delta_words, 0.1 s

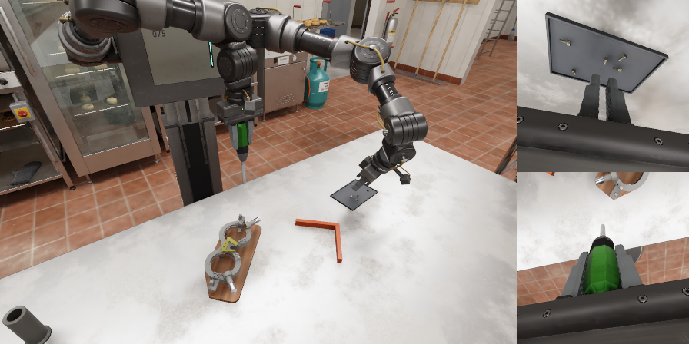R -51 376 653, 0 100 0, -85 0 -53, 33. L 330 596 724, -29 91 29, -72 0 -70, 10. Base. Camera 642, -1 59 81, 100 2 0

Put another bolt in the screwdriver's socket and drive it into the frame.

R up 1 tipaway 0 close 32 L down 2 away 1 tipaway 0 B500500500
